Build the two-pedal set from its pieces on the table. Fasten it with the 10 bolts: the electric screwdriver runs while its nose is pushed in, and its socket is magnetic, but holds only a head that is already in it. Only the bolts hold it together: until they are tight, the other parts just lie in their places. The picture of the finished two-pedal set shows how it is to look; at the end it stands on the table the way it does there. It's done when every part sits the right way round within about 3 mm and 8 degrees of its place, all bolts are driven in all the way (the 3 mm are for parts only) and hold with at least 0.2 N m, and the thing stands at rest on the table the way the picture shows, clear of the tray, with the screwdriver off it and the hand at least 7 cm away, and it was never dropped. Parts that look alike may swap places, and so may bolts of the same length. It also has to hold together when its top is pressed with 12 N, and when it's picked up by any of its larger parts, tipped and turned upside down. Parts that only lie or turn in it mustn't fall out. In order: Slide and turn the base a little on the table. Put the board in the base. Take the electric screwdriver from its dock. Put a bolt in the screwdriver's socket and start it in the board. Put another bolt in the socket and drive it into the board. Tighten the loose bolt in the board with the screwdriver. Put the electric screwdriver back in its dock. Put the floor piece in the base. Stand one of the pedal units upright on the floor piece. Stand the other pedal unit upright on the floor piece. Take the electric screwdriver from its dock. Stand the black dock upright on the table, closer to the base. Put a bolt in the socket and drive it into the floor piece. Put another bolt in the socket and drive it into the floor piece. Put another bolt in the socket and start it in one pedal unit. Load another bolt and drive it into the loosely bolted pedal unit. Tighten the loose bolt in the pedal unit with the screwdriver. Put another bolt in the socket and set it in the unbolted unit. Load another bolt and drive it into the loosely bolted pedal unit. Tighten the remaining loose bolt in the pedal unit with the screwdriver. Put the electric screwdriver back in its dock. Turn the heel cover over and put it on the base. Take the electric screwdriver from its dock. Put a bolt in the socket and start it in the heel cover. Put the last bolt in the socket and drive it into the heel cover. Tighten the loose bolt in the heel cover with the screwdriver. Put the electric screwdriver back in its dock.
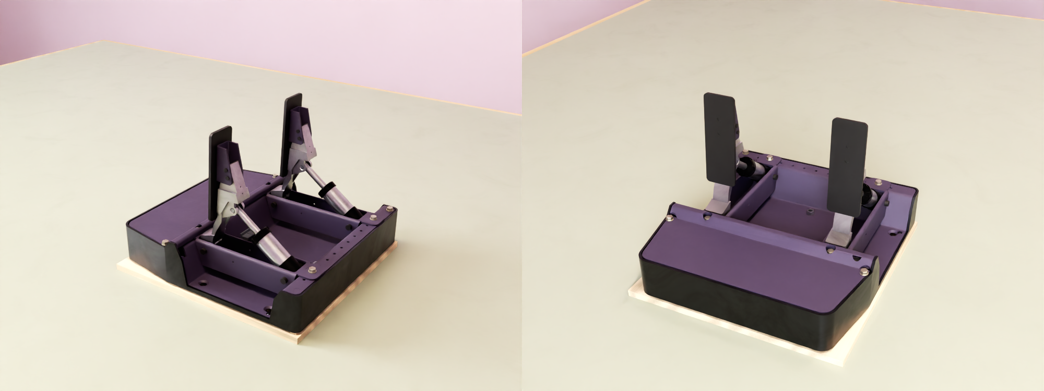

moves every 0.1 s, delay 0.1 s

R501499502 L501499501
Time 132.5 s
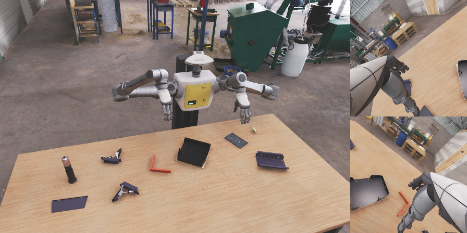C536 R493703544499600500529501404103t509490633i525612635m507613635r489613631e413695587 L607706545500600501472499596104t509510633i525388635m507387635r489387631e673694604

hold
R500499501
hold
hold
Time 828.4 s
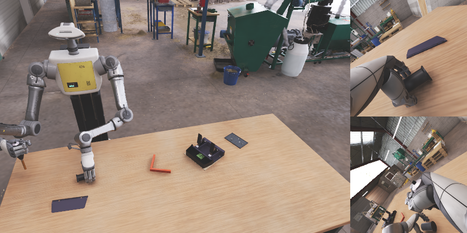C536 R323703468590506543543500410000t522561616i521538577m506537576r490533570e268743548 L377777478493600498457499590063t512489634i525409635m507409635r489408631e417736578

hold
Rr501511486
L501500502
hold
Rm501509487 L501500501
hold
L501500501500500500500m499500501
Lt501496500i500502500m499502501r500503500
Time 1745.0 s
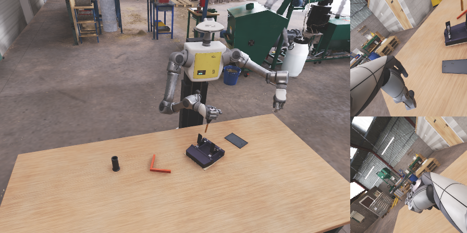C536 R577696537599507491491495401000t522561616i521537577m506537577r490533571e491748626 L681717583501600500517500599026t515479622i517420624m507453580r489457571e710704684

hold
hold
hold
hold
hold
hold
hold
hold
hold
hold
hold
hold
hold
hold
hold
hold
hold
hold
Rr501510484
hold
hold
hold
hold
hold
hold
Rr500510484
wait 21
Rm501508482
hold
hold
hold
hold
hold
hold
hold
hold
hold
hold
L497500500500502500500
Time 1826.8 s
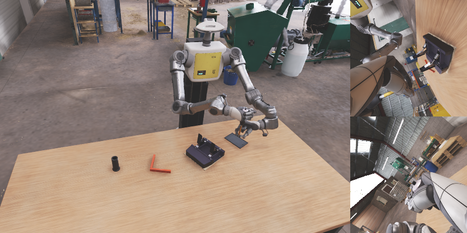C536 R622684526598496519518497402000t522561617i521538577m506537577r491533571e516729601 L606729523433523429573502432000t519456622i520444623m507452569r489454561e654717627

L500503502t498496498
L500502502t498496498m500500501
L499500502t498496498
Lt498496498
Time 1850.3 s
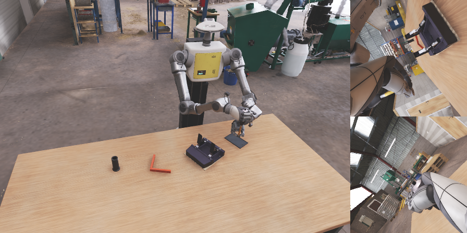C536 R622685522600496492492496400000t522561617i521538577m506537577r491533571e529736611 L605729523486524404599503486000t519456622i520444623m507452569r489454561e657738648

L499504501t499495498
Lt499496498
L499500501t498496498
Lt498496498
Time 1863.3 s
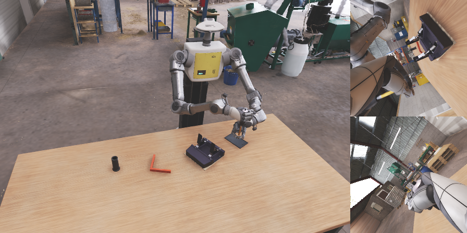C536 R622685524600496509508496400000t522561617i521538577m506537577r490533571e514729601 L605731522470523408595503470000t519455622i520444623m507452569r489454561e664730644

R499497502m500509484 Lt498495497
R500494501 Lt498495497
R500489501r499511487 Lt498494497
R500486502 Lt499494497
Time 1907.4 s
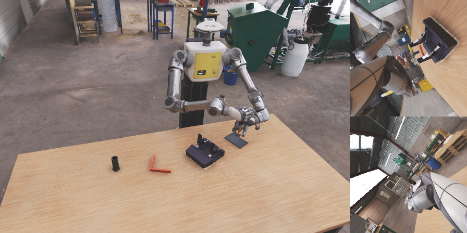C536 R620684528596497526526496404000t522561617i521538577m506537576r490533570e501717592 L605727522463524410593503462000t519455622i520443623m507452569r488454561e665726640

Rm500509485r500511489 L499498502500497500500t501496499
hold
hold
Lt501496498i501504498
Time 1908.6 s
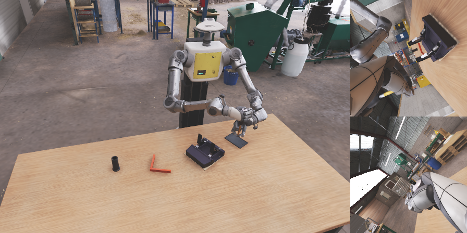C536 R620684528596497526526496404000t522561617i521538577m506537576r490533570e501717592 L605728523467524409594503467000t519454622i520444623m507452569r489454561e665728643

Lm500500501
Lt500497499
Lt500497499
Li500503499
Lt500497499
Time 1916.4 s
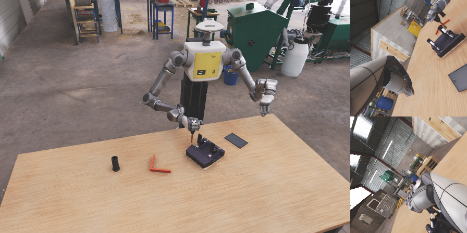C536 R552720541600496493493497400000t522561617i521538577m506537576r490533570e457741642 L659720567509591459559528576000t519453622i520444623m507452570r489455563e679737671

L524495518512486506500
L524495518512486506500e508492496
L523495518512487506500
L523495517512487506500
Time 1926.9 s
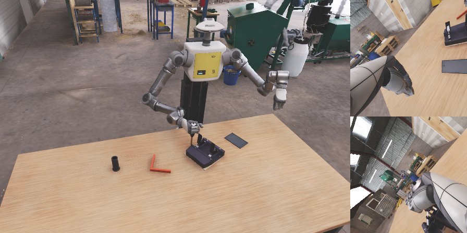C536 R552726541600496493493497400000t522561617i521538577m506537576r490533570e456741643 L681716583500600500517500599000t519453622i520444623m507452570r489455563e694724673

R500500501
R500501501
R499501501
Rr498511489
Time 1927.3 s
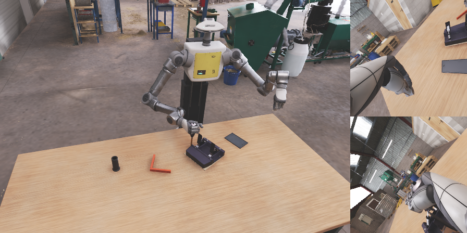C536 R552727541600496493493497400000t522561617i521538577m506537576r490533570e456741643 L681716583500600500517500599000t519453622i520444623m507452570r489455563e694724673

hold
hold
R500499501r499511489
hold
hold
hold
Ri502511483
Rr500511489
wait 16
Ri501512484
R500499502
R501499502
hold
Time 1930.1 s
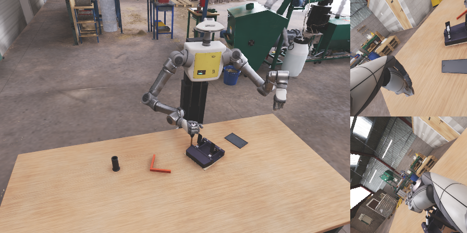C536 R552727541600496493493497400000t522561617i521538577m506537576r490533570e456741643 L681716583500600500517500599000t519453622i520444623m507452570r489455563e694724673

R500499502
hold
Rr499511489
R500499501
Ri501511483
hold
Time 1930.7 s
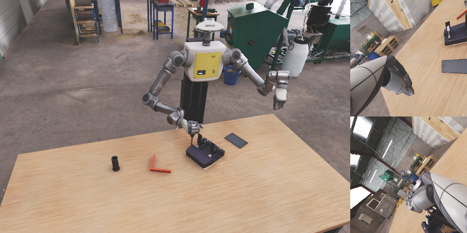C536 R552728541600496493493497400000t522561617i521538577m506537576r490533570e456741643 L681716583500600500517500599000t519453622i520444623m507452570r489455563e694724673

R499499501
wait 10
Rr499511488
hold
hold
hold
hold
hold
hold
hold
hold
R500499502i502511483r499511489
R500500502
R501500501
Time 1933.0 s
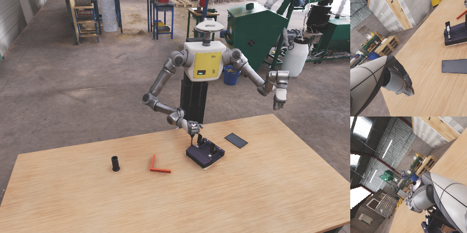C536 R552728542600496493493497400000t522561617i521538577m506537576r490533570e456741643 L681716583500600500517500599000t519453622i520444623m507452570r489455563e694724673

hold
R500500501
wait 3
Ri501511483
hold
hold
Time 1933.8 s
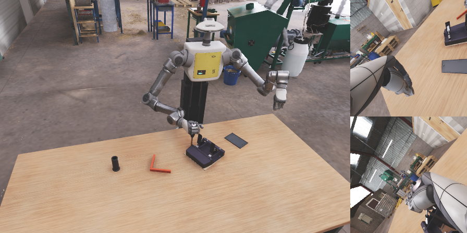C536 R553728542600497493493497400000t522561617i521538577m506537576r490533570e456741643 L681716583500600500517500599000t519453622i520444623m507452570r489455563e694724673

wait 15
R499498501
hold
hold
R499499501
hold
R500500501
Rr500511489
hold
hold
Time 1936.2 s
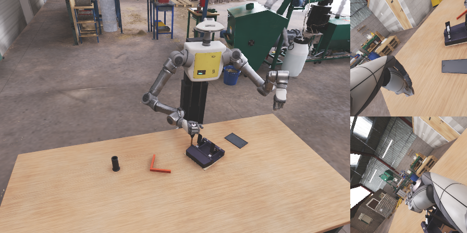C536 R552728541600497493493497400000t522561617i521538577m506537576r491533570e456741643 L681716583500600500517500599000t519453622i520444623m507452570r489455563e694724673

hold
hold
hold
hold
Rr499511489
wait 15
R500500501
R500501501
R501502501
R500504501
R500504500
hold
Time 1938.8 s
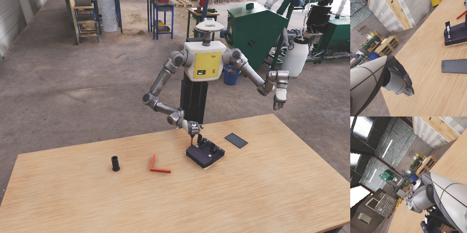C536 R553729542600498493493496400000t522561617i521538577m506537576r490533570e456741643 L681716583500600500517500599000t519453622i520444623m507452570r489455563e694724673

Rr498511489
R499502501
hold
hold
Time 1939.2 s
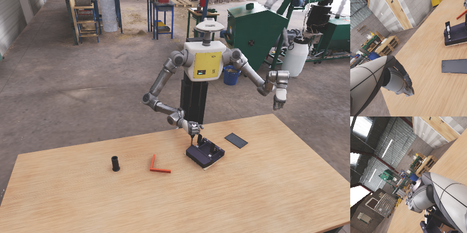C536 R553729541600498493493497400000t522561617i521538577m506537576r490533570e456741643 L681716583500600500517500599000t519453622i520444623m507452570r489455563e694724673

hold
hold
R499500501r499511489
R499498501
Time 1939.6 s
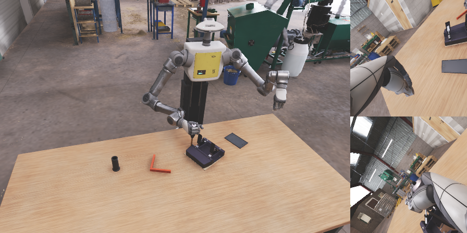C536 R553729541600498493493497400000t522561617i521538577m506537576r490533570e456741643 L681716583500600500517500599000t519453622i520444623m507452570r489455563e694724673

R499497500
hold
R499499501r500511489
hold
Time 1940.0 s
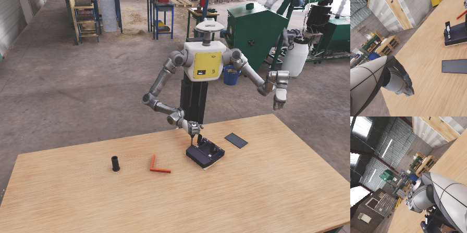C536 R553728541600497493493497400000t522561617i521538577m506537576r490533570e456741643 L681716583500600500517500599000t519453622i520444623m507452570r489455563e694724673

hold
hold
hold
Ri501511483
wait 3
R499500501500500500500
R500498503500497500500
R500497504500495500500
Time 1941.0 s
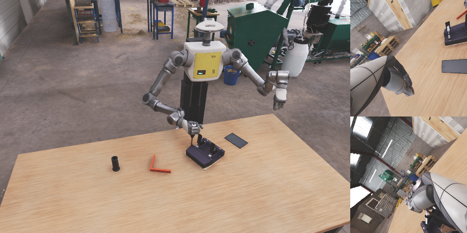C536 R553728541600497493493497400000t522561617i521538577m506537576r491533570e456741643 L681716583500600500517500599000t519453622i520444623m507452570r489455563e694724673

R499496502
R499494501
R500490501500502500500r499511488
R500488500500505500500
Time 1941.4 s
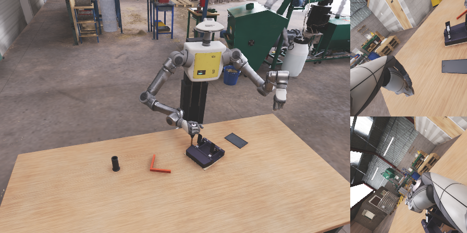C536 R552727542600497497497497400000t522561617i521538577m506537576r491533570e453737640 L681716583500600500517500599000t519453622i520444623m507452570r489455563e694724673

R499489500
R499490501500502501500r499511489 L500500501
R499493501
hold
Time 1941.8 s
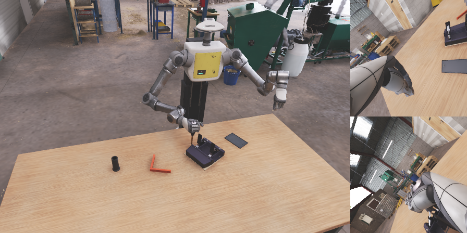C536 R552724542600496493493497400000t522561617i521538577m506537576r490533570e457741643 L681716583500600500517500599000t519453622i520444623m507452570r489455563e694724673

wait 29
Rm501509484r499511490
hold
hold
hold
hold
Rr499511489
Rm500509485
hold
hold
hold
hold
hold
hold
hold
hold
hold
Ri502511483
hold
hold
hold
hold
Ri501511483
hold
hold
hold
hold
hold
hold
hold
hold
hold
hold
hold
hold
hold
hold
hold
hold
hold
hold
hold
hold
hold
hold
hold
hold
hold
hold
hold
Rr500511488
hold
hold
hold
Rr499511489
hold
hold
hold
hold
Rm500509486
hold
hold
hold
hold
hold
hold
hold
hold
hold
L497501500
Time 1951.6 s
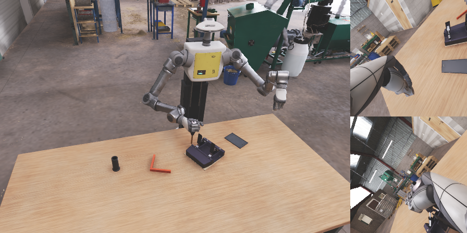C536 R552723542600496493493497400000t522561617i521538577m506537576r490533570e457742643 L681717583500600500517500599000t519453622i520444623m507452570r489455563e694724673

L494505497500501500500
L488512494500502500500t500499499i500502499m500500502r500500501
L481519491501504501500t499505500i499496500m500502504r500501504
L474527488501505501500t498511500i498490500m500503506r500501506
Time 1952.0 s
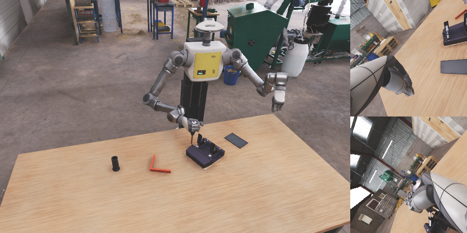C536 R552723542600496493493497400000t522561617i521538577m506537576r490533570e457742643 L678720581500600500519500598000t519454622i520444623m507452571r489455563e693725673

L470532485500505501500t498511501i498490501m500500507r500501506
L467535484500505502500i499493501r500501505
L467535483500505502500m499499504
Rr499511490 L467534484500505502500
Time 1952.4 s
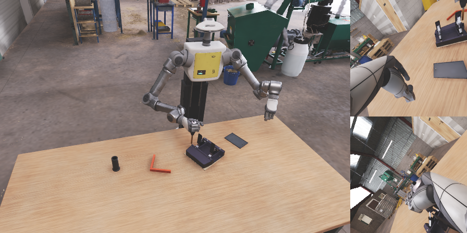C536 R552723542600496493492497400000t522561617i521538577m506537576r490533570e457742643 L663736574498600502527498596006t517465623i518433624m507453579r490457571e684733670

L467534485500506502500m500500501
L467534485499506502500
L467534485499505501500
L468533485500505501500e476513490
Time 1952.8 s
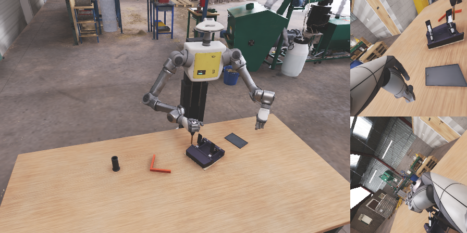C536 R552723542600496493492497400000t522561617i521538577m506537576r490533571e457742643 L650749568496600503534499594007t517465623i518432624m507453580r490457572e678737668

L468532483500505502500
L471530484500505502500
Rr499511489 L474527487499504501500
L481520492499503501500
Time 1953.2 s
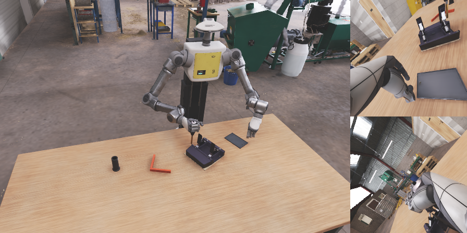C536 R552723541600496493492497400000t522561617i521538577m506537576r490533571e457742643 L637763562494600505541498591007t517465623i518432624m507453580r490457572e668741663

L487512495499502501500
L494505498
Rm500509485 L498502500
hold
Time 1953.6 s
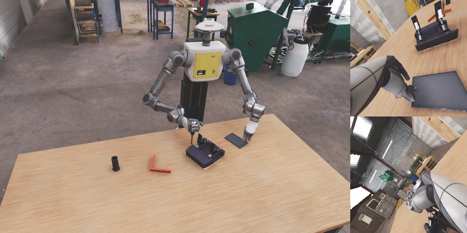C536 R552723542600496493493497400000t522561617i521538577m506537576r490533570e457742643 L632768560493600504543499590007t517465623i518432624m507453580r490457572e664743662

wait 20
Rr499511488
hold
hold
L501501501500498500500
L501505501500494500500
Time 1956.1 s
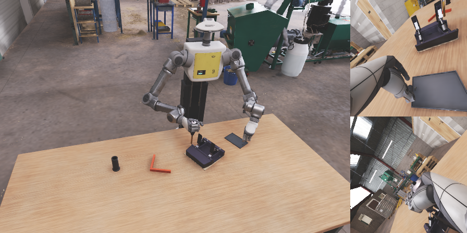C536 R552723542600496493493497400000t522561617i521538577m506537576r490533570e457742643 L632768560493600504543499590007t517465623i518432624m507453580r490457572e664743662

Rr499511489 L501509501500489500500
L500512501500484500500
L500515501499483500500
L501516501499485500500
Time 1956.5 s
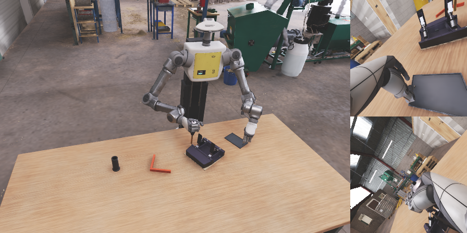C536 R552723542600496493493497400000t522561617i521538577m506537576r490533570e457742643 L632772559492600503529499596007t517465623i518432624m507453580r490457572e660746664

L501514501500490500500
L500510501500495500500
L500505501
hold
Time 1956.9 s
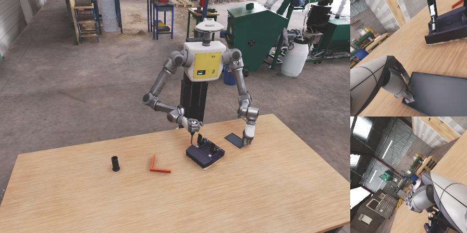C536 R552723542600496493493497400000t522561617i521538577m506537576r490533570e457742643 L632777559491600502514499599007t517465623i518432624m507453580r490457572e655749667

hold
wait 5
L501501501
L501503501
L500505501
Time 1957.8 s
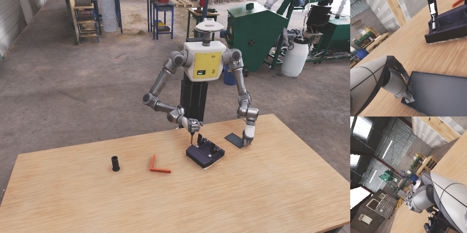C536 R552723542600496493493497400000t522561617i521538577m506537576r490533570e457742643 L633778559492600502514499599007t517465623i518432624m507453580r490457572e655750667

L500505501
hold
hold
L500503502500499500500
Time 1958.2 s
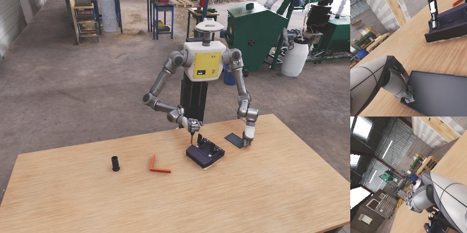C536 R552723542600496493493497400000t522561617i521538577m506537576r490533570e457742643 L633779559492600501514500599006t517465623i518433623m507453580r490457572e654750668

hold
hold
Li499498502
Rm501509485
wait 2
L500502503
Rm500509485 Li499497503
L500501503
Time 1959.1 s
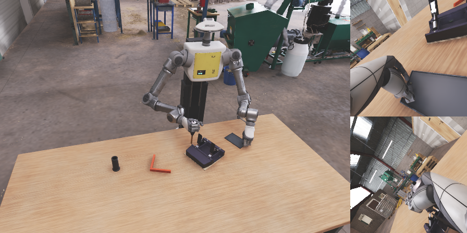C536 R552723542600496493493497400000t522561617i521538577m506537576r490533570e457742643 L633779559491600501513501599006t517465623i518433623m507453580r490457572e654750668

Lt500498500i500500502
Rr500511490 Lt500497499i500502499
L500502501t501494498i501505498m500500497r500500497
Lt501494498i501506498m500500496
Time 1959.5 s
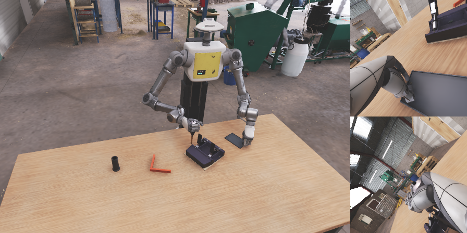C536 R552723542600496493493497400000t522561617i521538577m506537576r490533570e457742643 L633779559491600501513501599005t517464623i518433624m507453580r490457572e654750668

L500500502t500496499r500500497
Ri501511482r499511489 Lt500497499i500503499m500500497r500500497
Lt500498500i500503500m500500497r500500497
L500500501t500498500i500502500m500500497r500500497
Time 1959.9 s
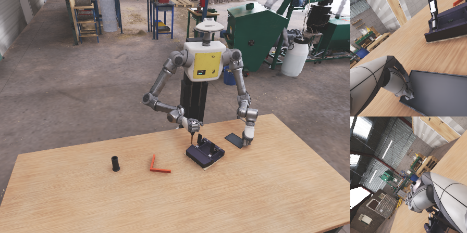C536 R552723542600496493493497400000t522561617i521538577m506537576r491533570e457742643 L632780559492600501513500599000t518458621i519439622m507453575r490457567e654750668

Lm500500497r500500497
Lt500498500i500502500m500500497r500499497
L501500501t500497500m500499497
Lr500499498
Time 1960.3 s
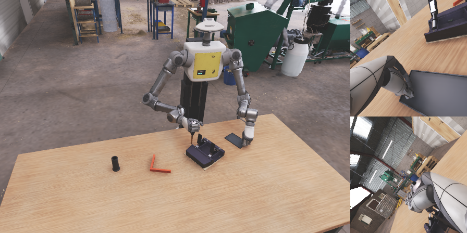C536 R552723542600496493493497400000t522561617i521538577m506537576r490533570e457742643 L632780559492600501513500599000t519457621i519441622m507453571r490456564e654750668

Lt499503501i499498502m499499506r500500508
L500501501i499497502r500501509
L501499501i499497502m500500505r500501506
Li499497503m500500502r500500502
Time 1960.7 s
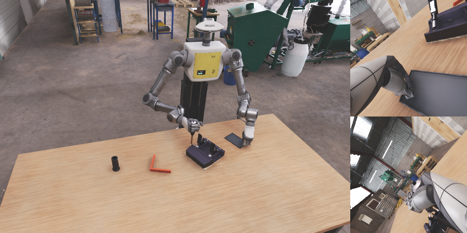C536 R552723542600496493493497400000t522561617i521538577m506537576r490533570e457742643 L632780559492600501513500599000t518458622i519442622m507453575r490457569e654750668

Li499497502m500500502
Li499497502m500500502
Ri501511483r499511489 Lm500500502
Li499496502m500500502
Lm500500502
Li500498501m500500502
Lt500496501i500503501
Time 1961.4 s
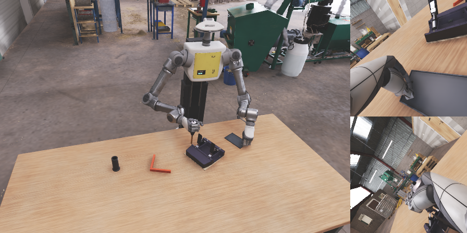C536 R552723542600496493493497400000t522561617i521538577m506537576r490533570e457742643 L633779559492600501513500599000t518459622i519440624m507453579r490457571e654750668

Li501504500
L500499501t500499500i500502500
Rm500509485 L499498502500498500500t501496498i501504498m500500499r500500499
L498498503500493500500t501493497i501506497m500500497r500500497
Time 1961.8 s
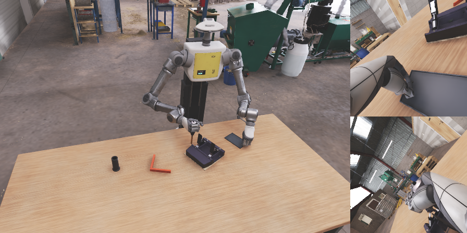C536 R552723541600496493493497400000t522561617i521538577m506537576r490533570e457742643 L633779559492600501513500599000t518457623i520443624m507453580r490457571e654750668

L497498505500488500500t501493498m500500496
L496498507499484500500t501494498r500500497
L495499508499482500500m500500497r500500497e489506506
L495499508499481500500m500500497r500500497e494503505
